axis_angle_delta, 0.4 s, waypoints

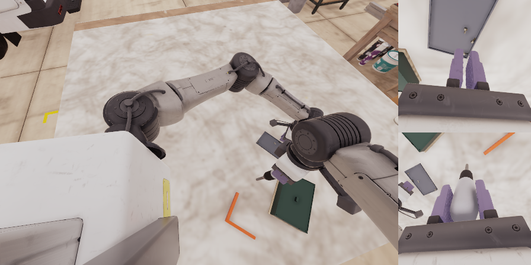R 410 87 1079, 10 -20 -97, -89 -46 1, 34. L 624 257 843, 3 -4 -100, 65 76 -1, 9. Base. Camera 167 60 1456, 5 42 -91, 99 -12 0

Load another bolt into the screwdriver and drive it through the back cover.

right position: -0.3 4.3 -1.5; rotation: 0.95 0.22 0.22 0.3; gripper: 1.3
left position: 0.1 0.2 0.0; rotation: -0.07 -0.22 -0.97 0.6; gripper: 0.9
